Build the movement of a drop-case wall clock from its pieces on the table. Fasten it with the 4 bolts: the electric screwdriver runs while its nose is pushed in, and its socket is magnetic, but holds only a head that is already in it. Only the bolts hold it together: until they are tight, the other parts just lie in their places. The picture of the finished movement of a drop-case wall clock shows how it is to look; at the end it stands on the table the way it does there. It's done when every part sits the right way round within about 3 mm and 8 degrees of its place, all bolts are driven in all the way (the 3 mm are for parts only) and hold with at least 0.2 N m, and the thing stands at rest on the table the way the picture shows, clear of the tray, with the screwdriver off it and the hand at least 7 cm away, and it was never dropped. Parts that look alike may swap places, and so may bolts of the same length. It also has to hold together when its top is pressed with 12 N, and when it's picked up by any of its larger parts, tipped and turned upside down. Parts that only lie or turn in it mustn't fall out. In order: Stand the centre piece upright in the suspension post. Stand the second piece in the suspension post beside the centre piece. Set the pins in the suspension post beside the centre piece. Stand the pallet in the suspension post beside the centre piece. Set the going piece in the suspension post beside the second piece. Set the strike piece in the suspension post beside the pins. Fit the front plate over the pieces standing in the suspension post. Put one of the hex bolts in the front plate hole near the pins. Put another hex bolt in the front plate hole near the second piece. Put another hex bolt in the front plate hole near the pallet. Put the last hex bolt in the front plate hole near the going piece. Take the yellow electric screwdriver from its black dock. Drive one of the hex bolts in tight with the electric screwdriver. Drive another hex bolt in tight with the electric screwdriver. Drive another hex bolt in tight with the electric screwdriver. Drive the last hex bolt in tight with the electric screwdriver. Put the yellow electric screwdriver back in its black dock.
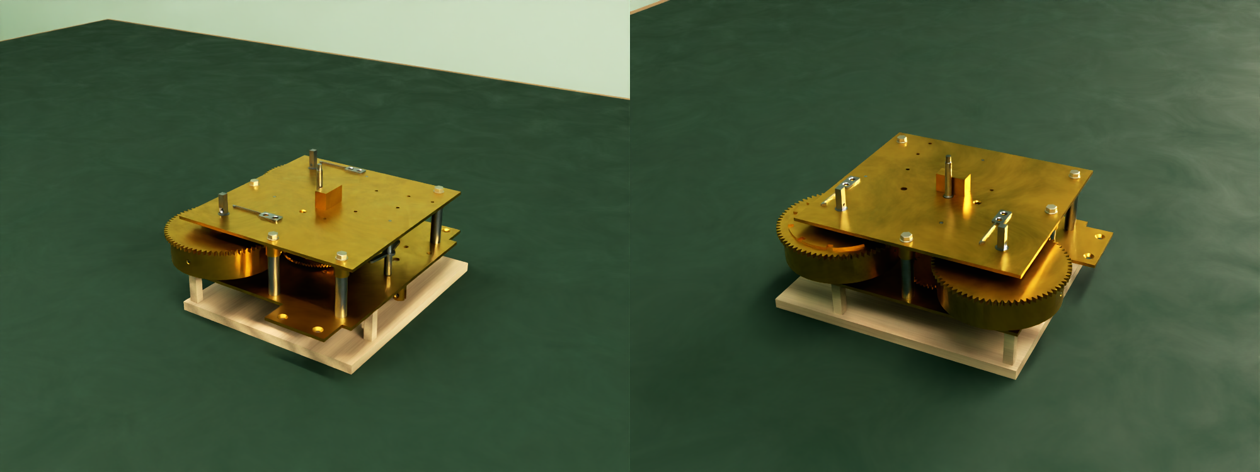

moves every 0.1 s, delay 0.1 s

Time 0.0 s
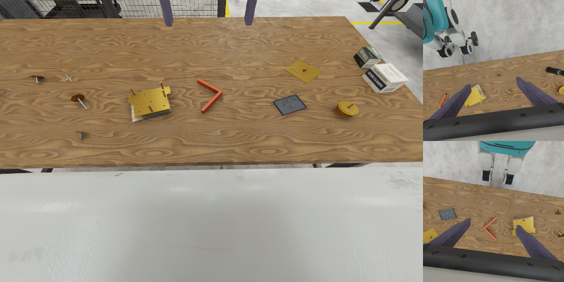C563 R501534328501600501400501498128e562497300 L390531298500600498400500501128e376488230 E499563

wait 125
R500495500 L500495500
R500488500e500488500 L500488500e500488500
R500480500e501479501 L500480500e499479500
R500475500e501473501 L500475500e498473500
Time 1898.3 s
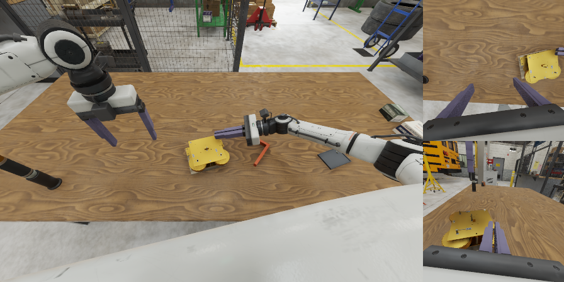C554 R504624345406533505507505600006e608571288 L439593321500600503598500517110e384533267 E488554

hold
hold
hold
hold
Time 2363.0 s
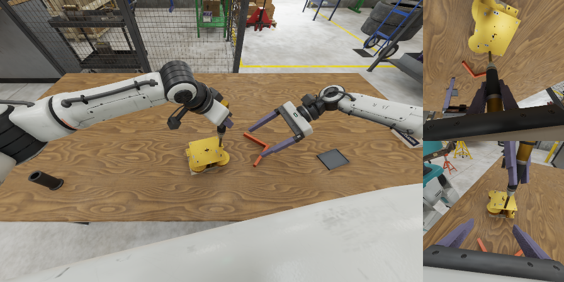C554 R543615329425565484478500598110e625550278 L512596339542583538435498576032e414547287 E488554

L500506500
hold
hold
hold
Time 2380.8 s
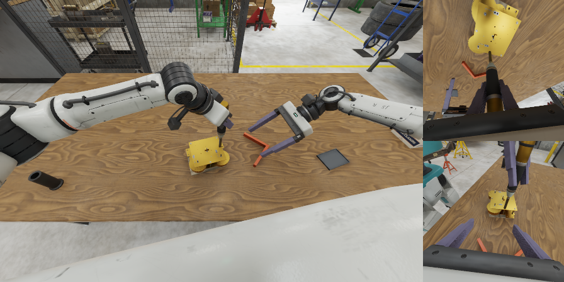C554 R543614329425565484478500598110e625550278 L512597339542583538435498576032e415547287 E488554

hold
hold
hold
hold
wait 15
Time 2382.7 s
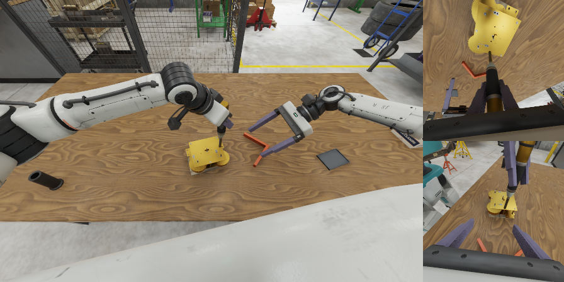C554 R543614329425565484478500598110e625550278 L512597339542583538435498576032e415547287 E488554

hold
hold
hold
hold
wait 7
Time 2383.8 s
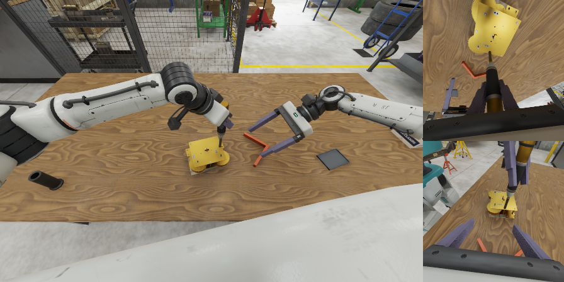C554 R543614329425565484478500598110e625550278 L512597339542583538435498576032e415547287 E488554

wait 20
L499504500
L499503500
L499502500
L499499500
L499497500
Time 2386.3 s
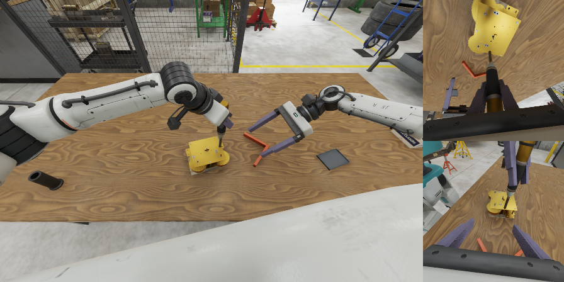C554 R543614329425565484478500598110e625550278 L512596339542583538435498576032e414547286 E488554

L499495500
L500492500
L499490499
L499493500
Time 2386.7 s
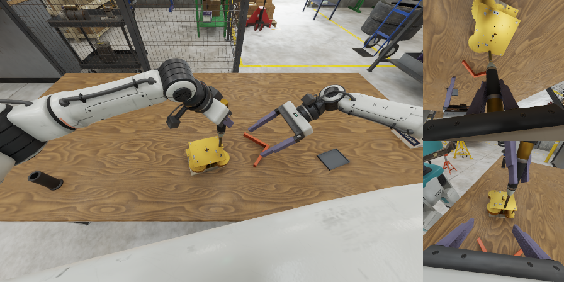C554 R543614329425565483478500598110e625550278 L512594339542583537435498576032e415546287 E488554

L499495504
L499495508
L497495513
L495495516
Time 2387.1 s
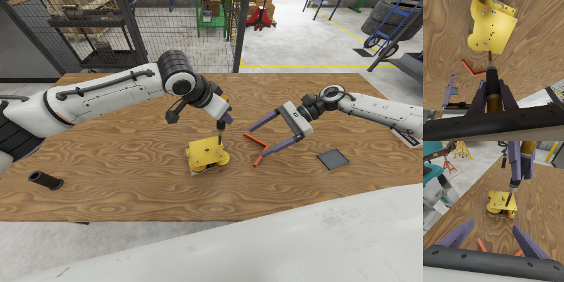C554 R543614329425565484478500598110e625550278 L511592342541583537435498576032e415545287 E488554

L494496517
L494498516
L495501512
L497502507
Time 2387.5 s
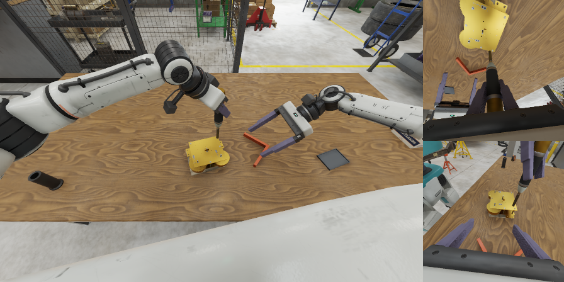C554 R543615329425565484478500598110e625550278 L509591349542583537435498576032e416545287 E488554

L499503503
L500503501
L500503500
L500503500
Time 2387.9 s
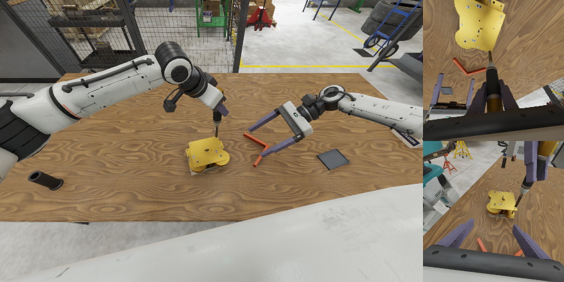C554 R543615329425565483478500598110e625550278 L508593350542583538435498576032e416546287 E488554

L501503499
L501504499
L501504499e500499500
L500504499
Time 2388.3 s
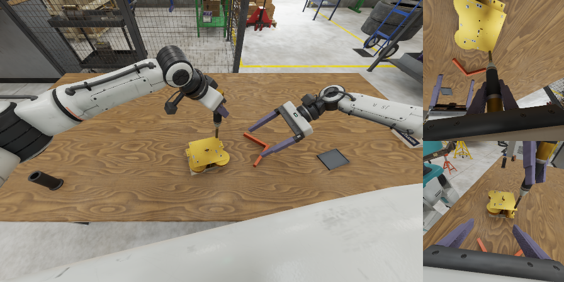C554 R543615329425565483478500598110e625550278 L509595350542583538435498576032e416546287 E488554

L500505499
L500506500
L500506500
L500506500
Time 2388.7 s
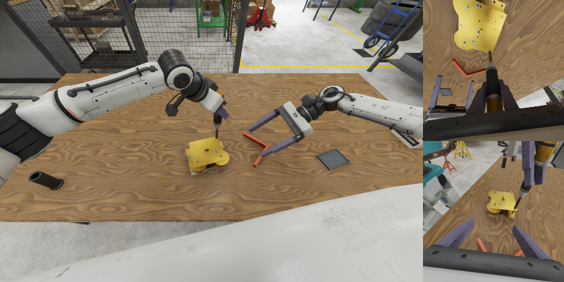C554 R543615329425565484478500598110e625550278 L509596350541583538435498576032e416547287 E488554

L500506500
hold
hold
L499506500
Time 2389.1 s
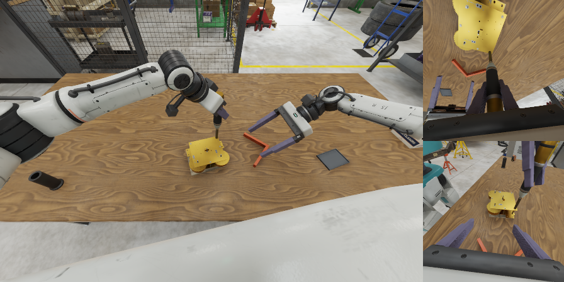C554 R543615329425565484478500598110e625550278 L509596350541583538435498576032e417547287 E488554

hold
hold
hold
hold
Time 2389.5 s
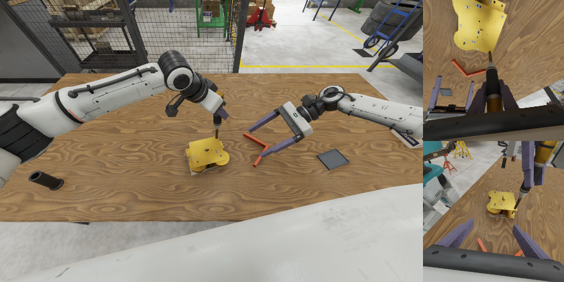C554 R543615329425565484478500598110e625550278 L508596350542583538435498576032e416547287 E488554

hold
hold
hold
hold
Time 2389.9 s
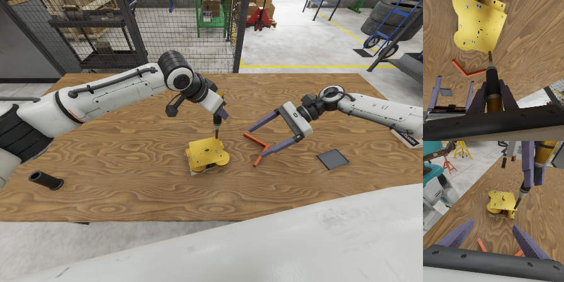C554 R543615329425565484478500598110e625550278 L508596350542583538435498576032e416547287 E488554

L499505501
hold
L499505500
hold
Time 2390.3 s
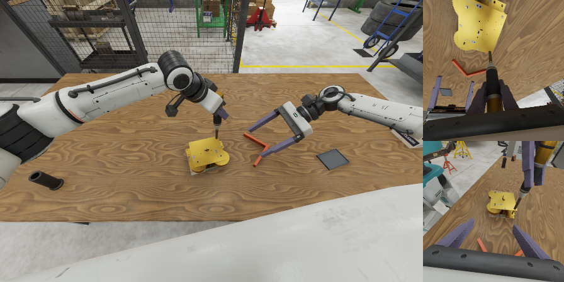C554 R543615329425565484478500598110e625550278 L508597351542583537435499576032e416547287 E488554

hold
hold
L499505500
hold
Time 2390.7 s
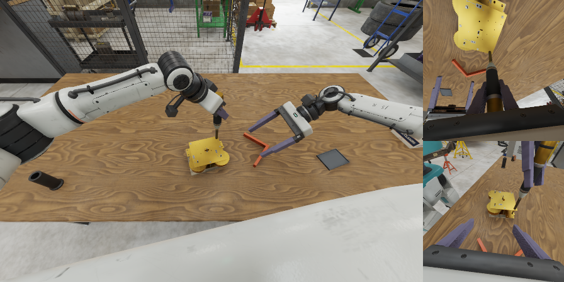C554 R543615329425565484478500598110e625550278 L508597350542583538435498576032e416547287 E488554

L499506500
hold
hold
hold
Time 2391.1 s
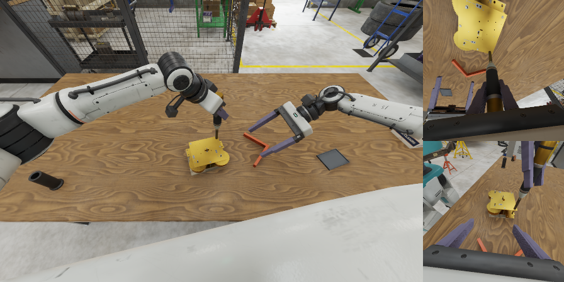C554 R543615329425565484478500598110e625550278 L508597350542583538435498576032e416547287 E488554

hold
hold
L499505499
hold
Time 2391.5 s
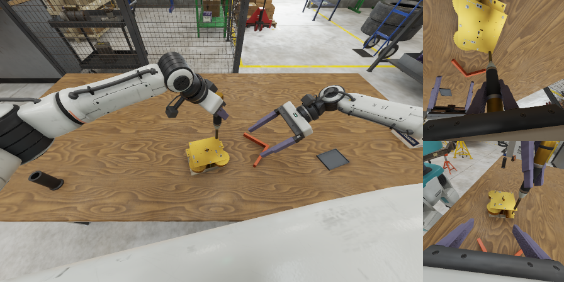C554 R543615329425565484478500598110e625550278 L508597350542583538435498576032e416547287 E488554

hold
hold
hold
hold
